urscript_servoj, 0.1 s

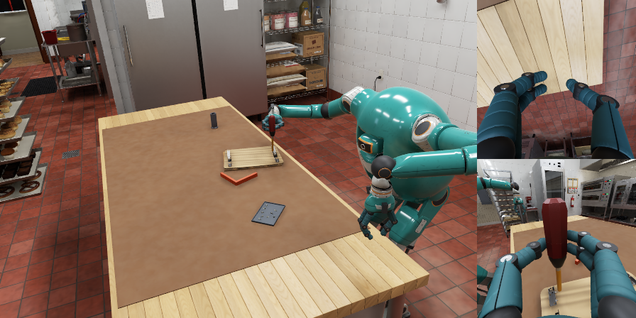R joints 1 60 34 88 151 -81 5, 399 -437 955, 45 89 0, 89 -45 1, 24, tips 0 -21 145, 12 21 146, -12 21 146. L joints 69 105 -47 118 -79 80 -161, 410 399 893, 0 0 -100, -96 27 0, 29, tips 0 24 145, 12 -22 146, -12 -23 146. Torso joints 402. Base. Camera 1091 1180 1669, -26 -85 -45, -94 33 -7
servoj([0.0169, 1.0391, 0.5901, 1.5307, 2.6292, -1.4193, 0.0880]) # right
rq_move(206) # right
set_thumb([0.000, -0.021, 0.145]) # right
set_index([0.012, 0.021, 0.146]) # right
set_middle([-0.012, 0.021, 0.146]) # right
servoj([1.2116, 1.8359, -0.8270, 2.0534, -1.3768, 1.4025, -2.8063]) # left
rq_move(196) # left
set_thumb([0.000, 0.024, 0.145]) # left
set_index([0.012, -0.022, 0.146]) # left
set_middle([-0.012, -0.023, 0.146]) # left
set_torso([0.402])
set_base([0.000, 0.000, 0.0000])

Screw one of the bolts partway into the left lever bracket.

servoj([0.0077, 0.9613, 0.6833, 1.5175, 2.5611, -1.4817, 0.1375]) # right
rq_move(236) # right
set_thumb([0.000, 0.001, 0.135]) # right
set_index([0.012, 0.003, 0.139]) # right
set_middle([-0.012, 0.003, 0.140]) # right
servoj([1.2085, 1.8311, -0.8303, 2.0499, -1.3787, 1.4019, -2.8073]) # left
set_index([0.012, -0.023, 0.146]) # left
set_torso([0.404])
set_base([0.000, 0.000, 0.0001])
